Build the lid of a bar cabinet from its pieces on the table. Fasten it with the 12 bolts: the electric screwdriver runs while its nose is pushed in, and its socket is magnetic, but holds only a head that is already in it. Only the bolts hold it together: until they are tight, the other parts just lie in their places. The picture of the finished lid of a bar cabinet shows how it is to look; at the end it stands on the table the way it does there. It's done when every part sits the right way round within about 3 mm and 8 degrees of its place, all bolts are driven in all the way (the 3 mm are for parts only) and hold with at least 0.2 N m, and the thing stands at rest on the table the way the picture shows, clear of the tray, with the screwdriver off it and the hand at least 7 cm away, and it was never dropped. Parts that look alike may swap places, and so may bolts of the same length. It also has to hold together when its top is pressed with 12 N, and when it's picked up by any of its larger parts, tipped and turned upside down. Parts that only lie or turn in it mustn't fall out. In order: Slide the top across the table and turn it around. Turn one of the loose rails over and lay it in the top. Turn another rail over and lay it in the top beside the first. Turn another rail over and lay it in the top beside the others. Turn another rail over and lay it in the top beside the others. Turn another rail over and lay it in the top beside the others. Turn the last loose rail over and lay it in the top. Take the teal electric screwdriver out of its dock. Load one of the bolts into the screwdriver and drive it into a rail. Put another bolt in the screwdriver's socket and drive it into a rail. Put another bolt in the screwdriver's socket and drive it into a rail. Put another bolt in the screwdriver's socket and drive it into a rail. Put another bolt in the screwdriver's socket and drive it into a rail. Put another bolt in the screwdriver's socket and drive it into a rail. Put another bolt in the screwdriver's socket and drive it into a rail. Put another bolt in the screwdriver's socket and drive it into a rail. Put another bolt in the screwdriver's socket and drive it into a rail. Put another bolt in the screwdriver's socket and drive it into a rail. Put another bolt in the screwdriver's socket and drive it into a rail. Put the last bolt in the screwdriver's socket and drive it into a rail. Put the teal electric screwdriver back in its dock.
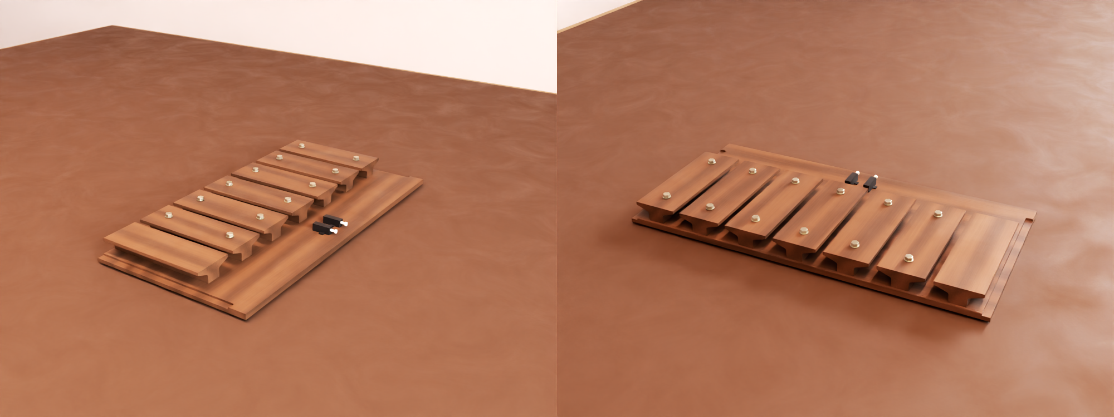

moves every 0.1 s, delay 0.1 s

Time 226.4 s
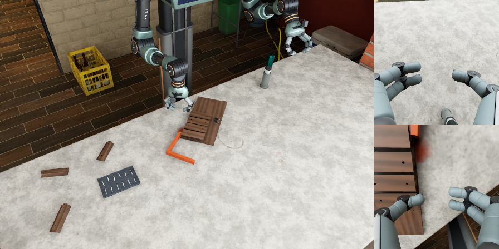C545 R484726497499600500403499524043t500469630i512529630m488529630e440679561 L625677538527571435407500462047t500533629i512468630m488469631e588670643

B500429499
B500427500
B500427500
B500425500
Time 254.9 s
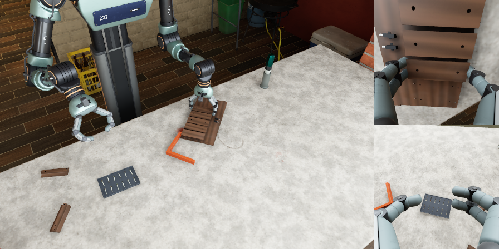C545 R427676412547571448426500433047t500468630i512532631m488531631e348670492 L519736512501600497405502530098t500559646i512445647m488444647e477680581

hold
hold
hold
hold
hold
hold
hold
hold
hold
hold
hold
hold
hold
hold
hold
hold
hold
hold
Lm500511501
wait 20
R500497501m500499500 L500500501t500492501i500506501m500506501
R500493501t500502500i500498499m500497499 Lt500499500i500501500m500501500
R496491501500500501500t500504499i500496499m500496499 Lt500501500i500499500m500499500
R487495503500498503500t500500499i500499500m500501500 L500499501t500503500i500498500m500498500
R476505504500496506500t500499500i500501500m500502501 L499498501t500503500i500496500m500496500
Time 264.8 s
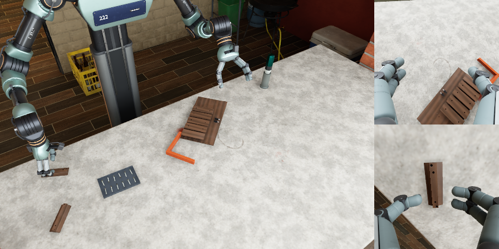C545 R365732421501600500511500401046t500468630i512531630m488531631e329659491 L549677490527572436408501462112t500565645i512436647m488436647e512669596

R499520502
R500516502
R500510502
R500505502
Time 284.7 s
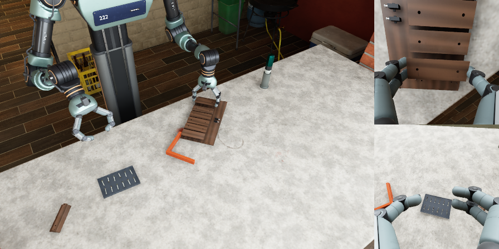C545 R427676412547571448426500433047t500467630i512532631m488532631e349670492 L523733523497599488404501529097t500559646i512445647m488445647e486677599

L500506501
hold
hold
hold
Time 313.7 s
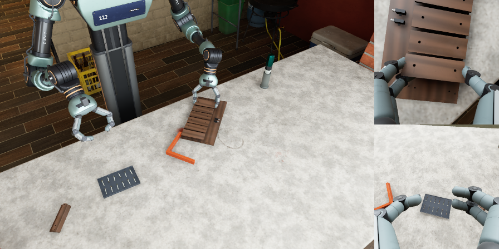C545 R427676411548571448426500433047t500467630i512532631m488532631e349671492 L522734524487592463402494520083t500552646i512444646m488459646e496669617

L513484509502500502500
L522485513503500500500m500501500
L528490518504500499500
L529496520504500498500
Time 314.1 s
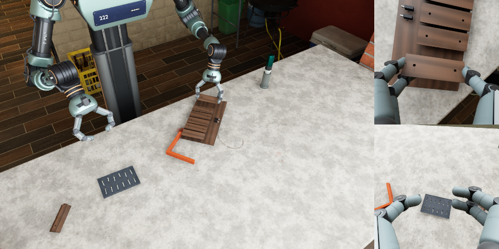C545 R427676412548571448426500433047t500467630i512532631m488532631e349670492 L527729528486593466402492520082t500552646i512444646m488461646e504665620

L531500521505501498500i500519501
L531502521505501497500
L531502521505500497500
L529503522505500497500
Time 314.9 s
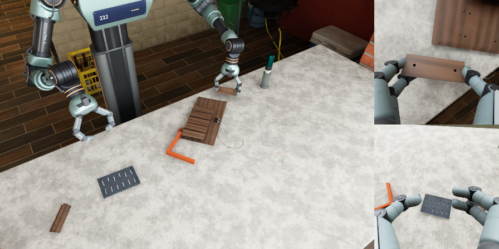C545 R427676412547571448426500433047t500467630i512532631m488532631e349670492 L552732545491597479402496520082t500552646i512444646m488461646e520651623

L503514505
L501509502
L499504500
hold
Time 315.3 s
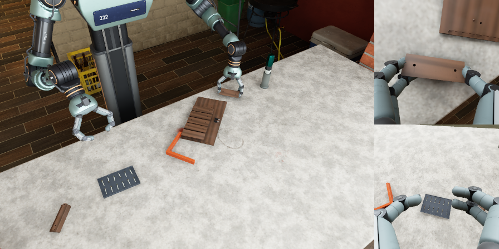C545 R427676412547571448426500433047t500467630i512532631m488532631e349670492 L555737547493598480402497521082t500552646i512444646m488462646e519654622

hold
hold
Lm500499501
hold
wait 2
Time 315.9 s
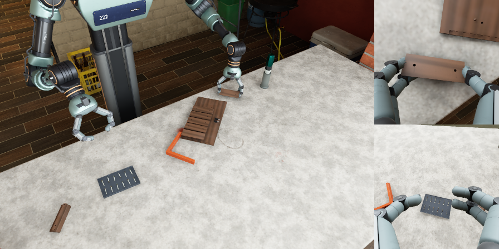C545 R427676412548571448426500433047t500467630i512532631m488532631e349670492 L555737547494598480402498521081t500552646i512444646m488462645e518654622

L498503499
L497503499
L500499501500500500500
hold
hold
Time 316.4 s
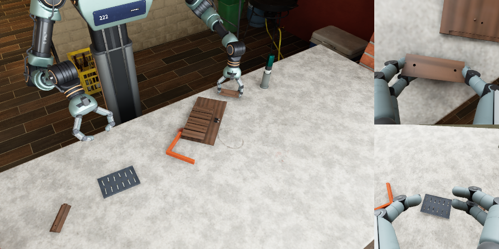C545 R427676412547571448426500433047t500467630i512532631m488532631e349670492 L555737547494598481402498520082t500552646i512444646m488462646e518654622

hold
hold
L499500500
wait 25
Lm500500499
hold
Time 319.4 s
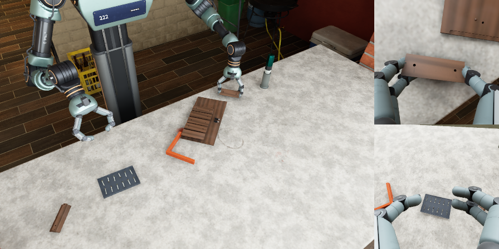C545 R427676412547571448426500433047t500467630i512532631m488532631e349670492 L555737547494598481402498520082t500552646i512444646m488462646e518654622

hold
Lm500500501
Lm500500501
hold
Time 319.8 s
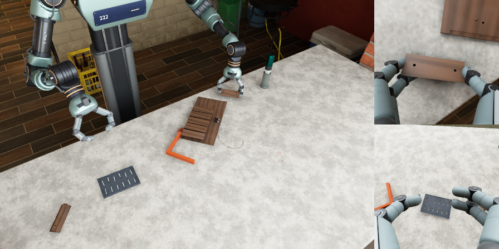C545 R427676412547571448426500433047t500467630i512532631m488532631e349670492 L555737547494598481402498520082t500552646i512444646m488462645e518654622

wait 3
Lt500493500i500510501
Lt500499500i500500501
Lt500502500i500499500m500498500
Lt500503500i500498500m500497500
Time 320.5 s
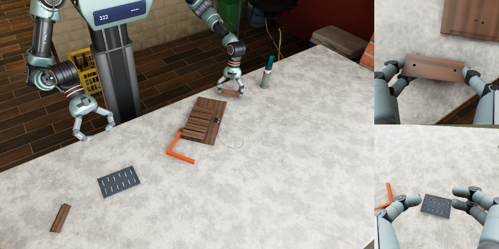C545 R427676412547571448426500433047t500467630i512532631m488532631e349670492 L555737547494598481402498520083t500552646i512443646m488461646e518654622

Lt500504500i500498500m500496500
Li500498500m500496500
Lm500495500
Lt500499500i500501500
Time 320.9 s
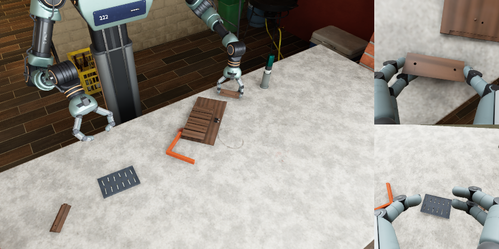C545 R427676412547571448426500433047t500467630i512532631m488532631e349670492 L555737547494598481402498520090t500556646i512440646m488459645e518654622

Lt500499500i500503500m500496501
Li500505500m500496501
Lt500504500i500499500m500484501
Li500499500m500479500
Lm500477499
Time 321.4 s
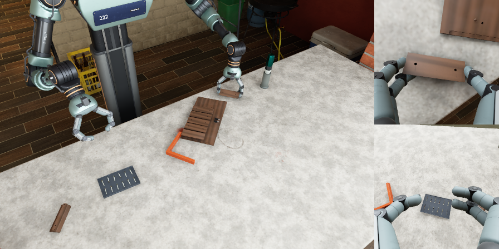C545 R427676412548571448426500433047t500467630i512532631m488532631e349670492 L555737547494598480402498520093t500558646i512441646m488453646e518654622

Lt500501500i500501500m500483498
Lt500499500i500502501m500490499
Lm500496500
Lt500504500i500497500m500501501
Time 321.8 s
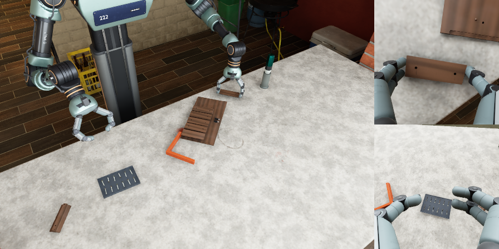C545 R427676412547571448426500433047t500467630i512532631m488532631e349670492 L555737547494598481402498520105t500559646i512441646m488433645e518654622

Lt500505500i500496500m500505501
Lt500505500m500506501
Lt500501500m500506501
Lt500505500i500495500m500500501
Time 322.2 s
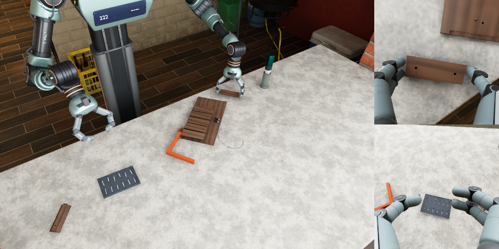C545 R427676412547571448426500433047t500467630i512532631m488532631e349670492 L555737547494598480402498520110t500564645i512438647m488436646e518654622

Lt500504500m500498501
hold
Lm500498501
Lm500498501
hold
Lt500504500i500496500m500494500
Lm500494499
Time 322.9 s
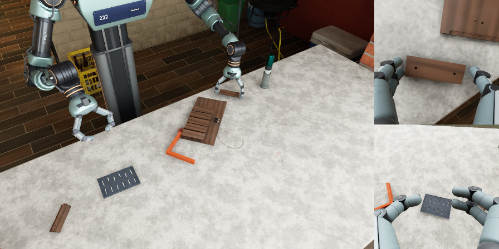C545 R427676412547571448426500433047t500467630i512532631m488532631e349670492 L555737547494598481402498520120t500569645i512432647m488431648e518654622

hold
hold
hold
L499497500
L499495500
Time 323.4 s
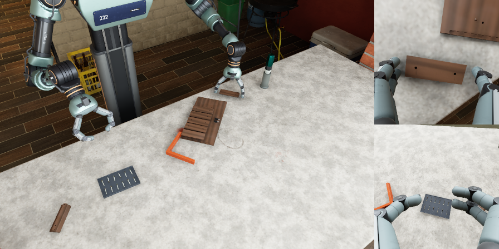C545 R427676412547571448426500433047t500467630i512532631m488532631e349670492 L555737547494598481402498520126t500572645i512429647m488427647e518654622

L499492501m500501500
L499491501
L499490500m500502500
L500487500504502498500
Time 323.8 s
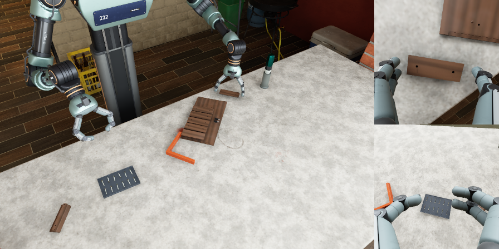C545 R427676412547571448426500433047t500467630i512532631m488532631e349670492 L555734547494598480402498520126t500572645i512429647m488428647e520652623

L501482499512506495500
L502480497515507494500
L501483497512505495500
L500490499507502497500
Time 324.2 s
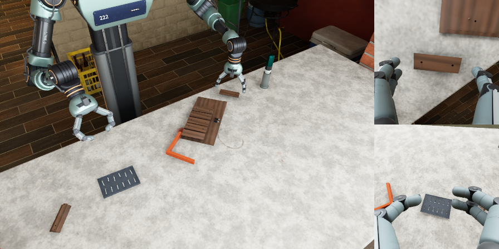C545 R427676412547571448426500433047t500467630i512532631m488532631e349670492 L556728547499600496404500527126t500572645i512429647m488429647e520654619

hold
hold
hold
L500499501
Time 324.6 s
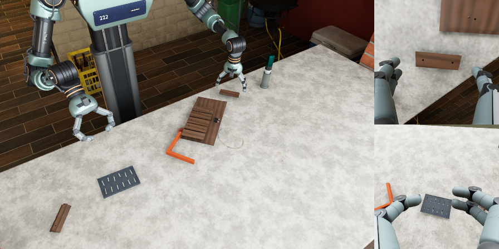C545 R427676412547571448426500433047t500467630i512532631m488532631e349670492 L556726547501600499404501528126t500572645i512429647m488429647e520657617

hold
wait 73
L499500501
L499503501500501500500
L499507501
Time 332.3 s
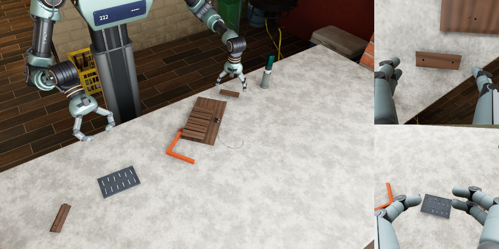C545 R427676412547571448426500433047t500467630i512532631m488532631e349670492 L556726547501600499404501528126t500572645i512429647m488429647e519657617

L499513501500502500500
L500519501500503499500
L500521501
L500518501
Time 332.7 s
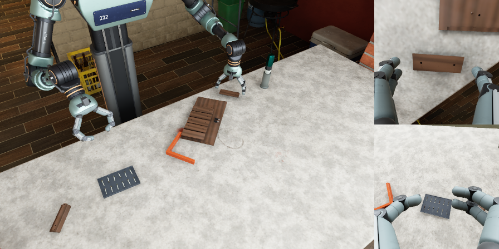C545 R427676412547571448426500433047t500467630i512532631m488532631e349670492 L556732547501600500405501531126t500572645i512429647m488429647e517660615

L499512501500501500500
L499507501
hold
hold
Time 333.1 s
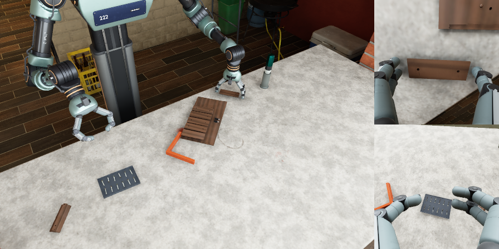C545 R427676412547571448426500433047t500467630i512532631m488532631e349670492 L556738547501600500405501532126t500572645i512429647m488429647e514663613

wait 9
Lt500495500i500505500m500505500
hold
Lt500495500i500505500
L500500500t500496500i500505500m500504500
Li500505500m500504500
Lt500497500i500505500m500504500
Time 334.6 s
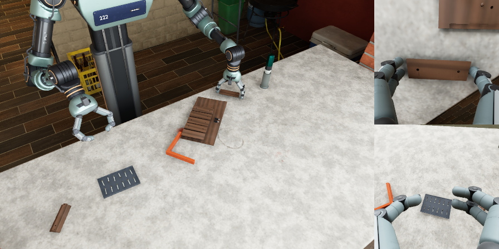C545 R427676412547571448426500433047t500467630i512532631m488532631e349670492 L556738547501600500405501532114t500567645i512436647m488435647e514663612

Lt500496500i500505500m500504500
Lt500496500i500505500m500504500
Lt500496500i500505500m500504500
Lt500496500i500505500m500505500
Lt500496500i500505500m500505500
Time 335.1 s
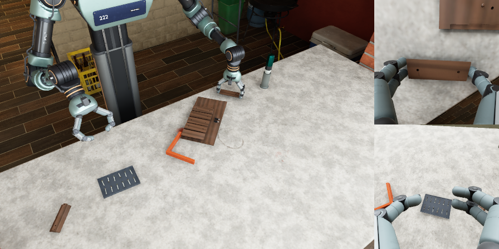C545 R427676412547571448426500433047t500467630i512532631m488532631e349670492 L556738547501600500405501532104t500563645i512442646m488440647e514663612

Lt500496500i500506500m500505500
Lt500501500i500501500m500505500
Lm500505500
Lm500506500
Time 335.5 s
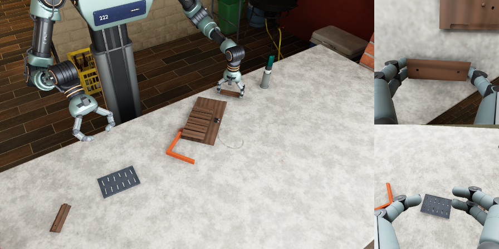C545 R427676412547571448426500433047t500467630i512532631m488532631e349670492 L556738547501600500405501532101t500562645i512444646m488444646e514663612

Lt500495501i500503501m500502501
Lt500490502i500507501m500504501
Lt500485502i500510501m500507501
Lt500485502i500511501m500510501
Lt500486501i500511501
Li500512501m500511501
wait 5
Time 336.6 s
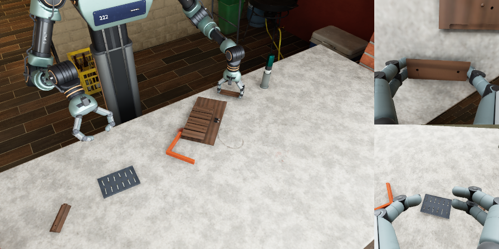C545 R427676412547571448426500433047t500467630i512532631m488532631e349670492 L556738547501600500405501532098t500560645i512445647m488445647e514663612

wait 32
Lt500487501
hold
hold
hold
hold
hold
hold
L499499501t500492501i500507501m500506501
L499498501t500499500i500501500m500501500
L500497500t500501500i500499500m500499500
Lt500503500i500498500m500498500
Lt500503500i500496500m500496500
Lt500505500i500493500m500493500
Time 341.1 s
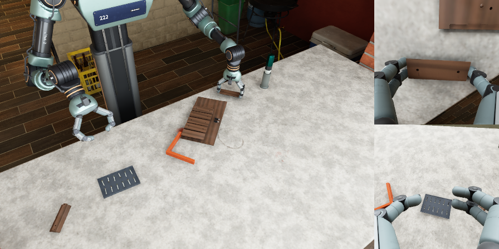C545 R427676412547571448426500433047t500467630i512532631m488532631e349670492 L556737547501600500405501532101t500562645i512443647m488443647e514663613

Lt500503500
Lt500501500
Li500498500m500498500
hold
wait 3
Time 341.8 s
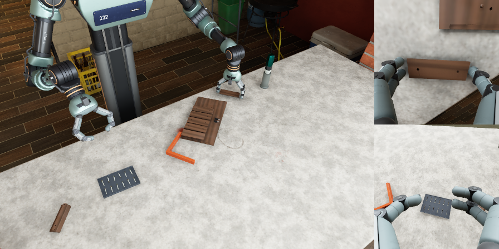C545 R427676412547571448426500433047t500467630i512532631m488532631e349670492 L556737547501600500405501532110t500564645i512437647m488437647e514663613

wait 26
Lt500496500i500502500m500502500
Lt500494500i500505500m500505500
hold
Lt500496500i500505500m500505500
Li500505500m500505500
Li500505500m500505500
Lt500501500i500501500m500501500
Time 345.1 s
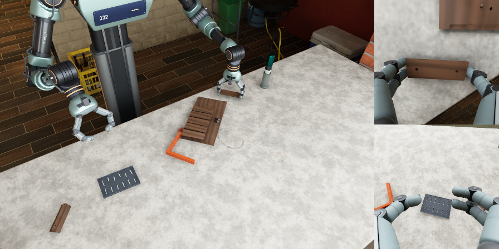C545 R427676412547571448426500433047t500467630i512532631m488532631e349670492 L556737547501600500405501532100t500560645i512443646m488443646e514663613

Lt500496502i500503501m500503501
Lt500490502i500506501m500506501
Lt500488502i500508501m500508501
Lm500508501
Lt500488501i500510501m500510501
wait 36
L499498501
L499495500
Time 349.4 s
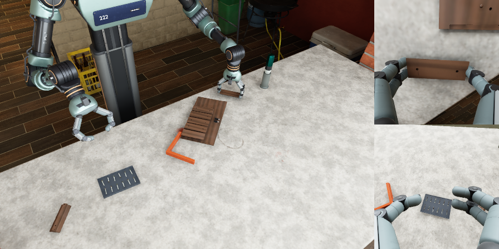C545 R427676412547571448426500433047t500467630i512532631m488532631e349670492 L556737547501600500405501532098t500559646i512444647m488444647e514663613

L497489498
L492481495
L485477490500499500500
L476481482
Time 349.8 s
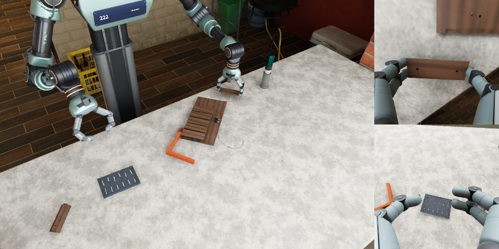C545 R427676412547571448426500433047t500467630i512532631m488532631e349670492 L553731545501600500405501532098t500559646i512444647m488444647e515662614

L468488475500499500500
L461492472500499500500
L459494472500498500500
L460495472
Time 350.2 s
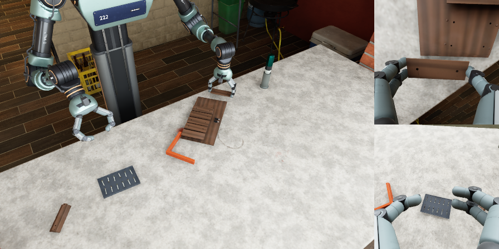C545 R427676412547571448426500433047t500467630i512532631m488532631e349670492 L538727534501600500405501530098t500559646i512444647m488444647e503671605

L463495474500499500500
L469496478500499500500
L476497482
L484499489
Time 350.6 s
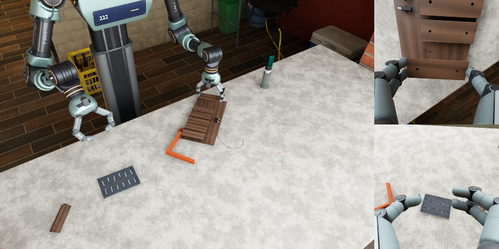C545 R427676412547571448426500433047t500467630i512532631m488532631e349670492 L525726524501600499404501529098t500559646i512444647m488444647e487678593

L490500494
L495500498
L498499500
hold
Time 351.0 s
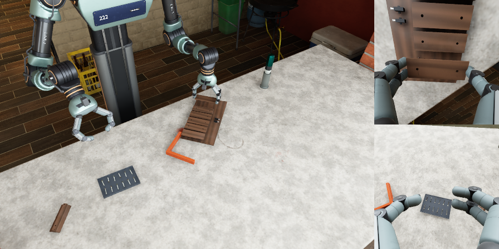C545 R427676412548571448426500433047t500467630i512532631m488532631e349670492 L523726522501600499404501529098t500559646i512444647m488444647e483679590

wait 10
Lm500510501
hold
hold
Li500510501
hold
hold
hold
hold
hold
L500502502
L499506502
L499511503
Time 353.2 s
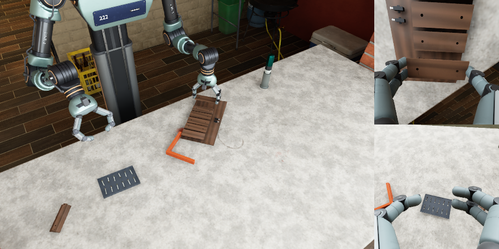C545 R427676412548571448426500433047t500467630i512532631m488532631e349670492 L523727522501600500404501529098t500559646i512444647m488444647e483679591

L499516502499499501500
L499517502
L499513501
L499506500
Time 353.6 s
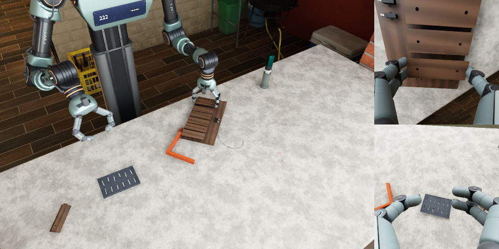C545 R427676412547571448426500433047t500467630i512532631m488532631e349670492 L522734523500600499404500528098t500559646i512444647m488444647e482679592

hold
L500500500
hold
hold
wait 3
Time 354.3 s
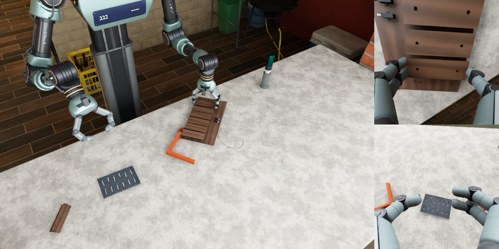C545 R427676412548571448426500433047t500467630i512532631m488532631e349670492 L522734523500600499404500528098t500559646i512444647m488444647e482679591

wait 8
L500500501500501499500
L500501501
L499501500
hold
L499500501
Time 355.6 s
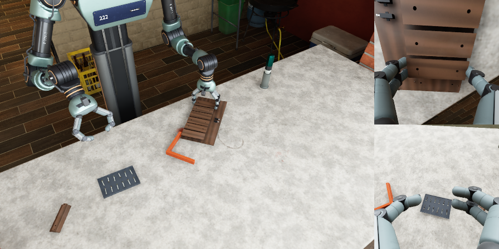C545 R427676412548571448426500433047t500467630i512532631m488532631e349670492 L522735522501600499404501529098t500559646i512444647m488444647e481679591

L499501501
hold
L499500501
hold
hold
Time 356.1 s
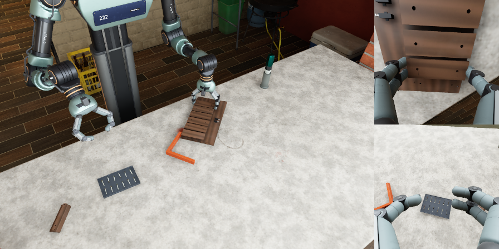C545 R427676412548571448426500433047t500467630i512532631m488532631e349670492 L522735523501600499404501529098t500559646i512444647m488444647e481679591

hold
hold
hold
hold
hold
hold
hold
hold
hold
hold
hold
hold
hold
hold
hold
hold
hold
hold
Lt500489500
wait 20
Ri500499500 Lt500490501i500509501m500509501
R499496501t500501501m500499500 Lt500496501i500504501m500504501
R499492501t500503500i500497499m500497499 Lt500501500i500499500m500499500
R501496499502501500500t500504499i500496499m500496499 L500498501t500502500i500498500m500498500
